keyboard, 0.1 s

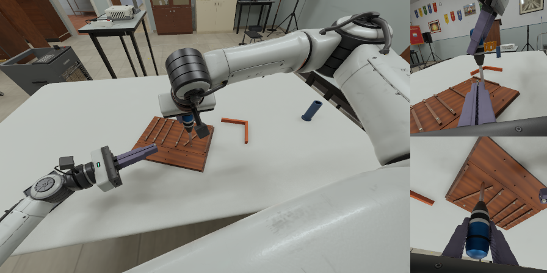R -61 323 354, -13 84 53, -97 0 -25, 37. L -178 388 270, 81 12 57, 57 -1 -82, 2. Base. Head -20 50. Camera 492, 0 77 64, 100 0 0

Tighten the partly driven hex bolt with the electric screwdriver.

R> x10 L> x2
